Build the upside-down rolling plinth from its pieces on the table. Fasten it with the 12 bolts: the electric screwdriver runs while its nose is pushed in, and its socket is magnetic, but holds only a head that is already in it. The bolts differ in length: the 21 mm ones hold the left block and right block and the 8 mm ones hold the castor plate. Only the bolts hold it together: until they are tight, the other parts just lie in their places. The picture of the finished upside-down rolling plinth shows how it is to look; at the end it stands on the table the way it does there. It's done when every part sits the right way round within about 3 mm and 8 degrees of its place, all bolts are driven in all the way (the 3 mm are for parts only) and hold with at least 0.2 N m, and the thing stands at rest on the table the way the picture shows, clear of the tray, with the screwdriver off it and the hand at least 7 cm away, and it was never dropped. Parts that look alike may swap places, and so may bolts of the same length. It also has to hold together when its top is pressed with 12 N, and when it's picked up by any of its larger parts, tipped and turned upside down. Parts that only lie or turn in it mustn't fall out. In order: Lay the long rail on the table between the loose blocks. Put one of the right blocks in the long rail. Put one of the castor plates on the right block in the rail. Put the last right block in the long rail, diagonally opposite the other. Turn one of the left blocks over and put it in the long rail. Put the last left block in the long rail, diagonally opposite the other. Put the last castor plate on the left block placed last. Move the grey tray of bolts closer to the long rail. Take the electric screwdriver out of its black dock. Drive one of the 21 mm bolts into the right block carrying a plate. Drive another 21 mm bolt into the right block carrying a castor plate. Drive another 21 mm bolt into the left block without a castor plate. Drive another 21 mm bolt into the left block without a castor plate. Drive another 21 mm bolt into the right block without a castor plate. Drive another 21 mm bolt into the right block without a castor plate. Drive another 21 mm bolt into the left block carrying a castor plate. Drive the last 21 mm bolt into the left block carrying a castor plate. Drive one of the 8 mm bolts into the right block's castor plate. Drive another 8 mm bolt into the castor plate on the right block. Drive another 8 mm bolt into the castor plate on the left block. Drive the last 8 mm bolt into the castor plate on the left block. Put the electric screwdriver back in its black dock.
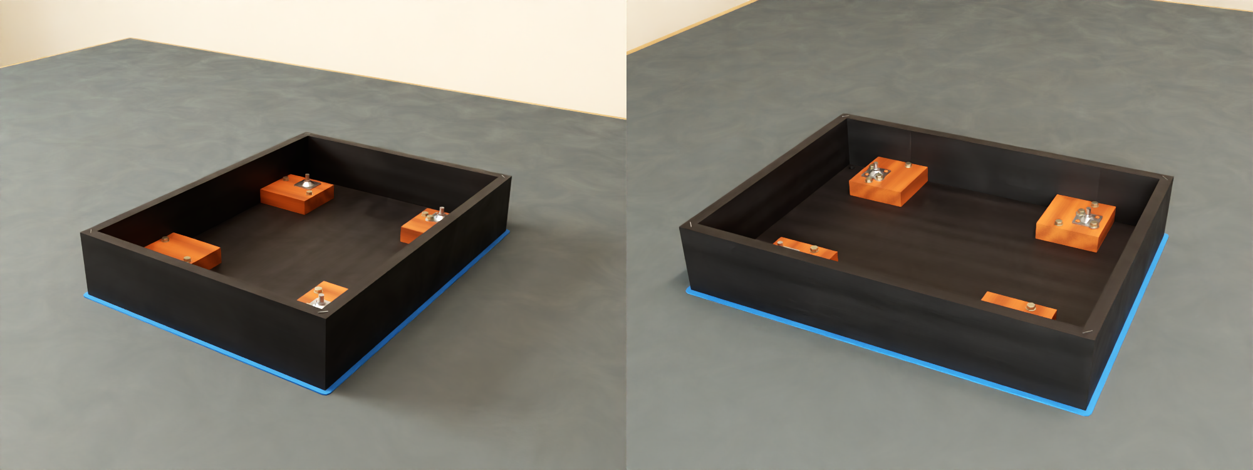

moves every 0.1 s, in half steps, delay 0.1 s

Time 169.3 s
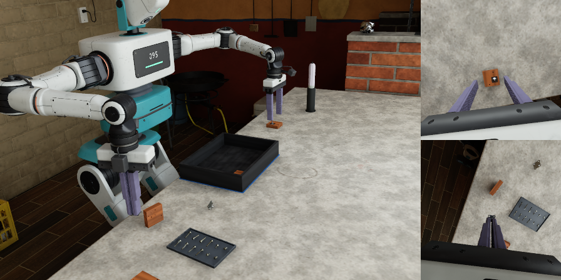C522 R449634471499600499594500465004e378561495 L564646673502600501445502417076e514568728

R542504550502562499500
R543500547501562497500
R544496549499562498500e532486496
R542498550500562500500
R542500550502562499500
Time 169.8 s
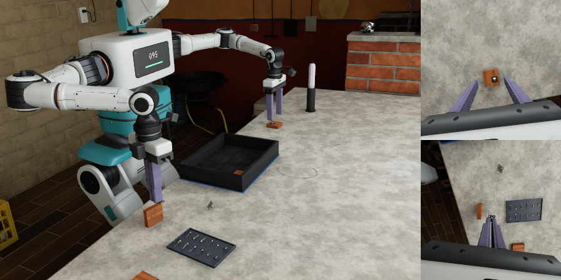C522 R460634486499600499558500418004e387559494 L564647673502600501445502417076e514568728

R542504550502562499500
R544502549502562499500
R546502550500562500500
R546500550500562500500e549484502
R545498551500562500500
